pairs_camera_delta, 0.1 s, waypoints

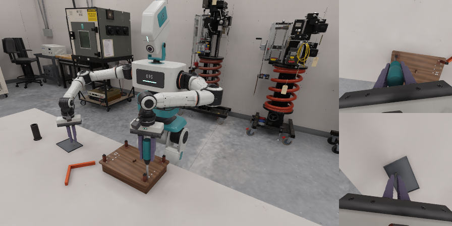R -613 172 1172, -6 89 44, -93 12 -35, 11. L -96 190 797, -4 92 40, -97 -13 20, 37. Base. Camera 687, 4 -92 -40

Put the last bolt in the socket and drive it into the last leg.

R: position x=+0 y=+2 z=-1 rotation rx=-0.3 ry=+0.8 rz=+0.4 | L: position x=+1 y=+3 z=+0 rotation rx=-0.1 ry=+0.1 rz=-0.2 grip=-37 | base forward=+0 left=+0 turn_left=+0.0
